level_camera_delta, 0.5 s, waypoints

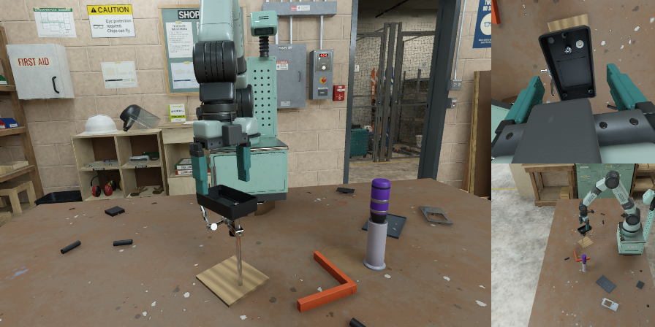R -50 158 504, 0 100 0, -75 0 -66, 94. Camera 391, -1 24 97, 100 4 0

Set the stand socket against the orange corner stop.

R500534502500499500500
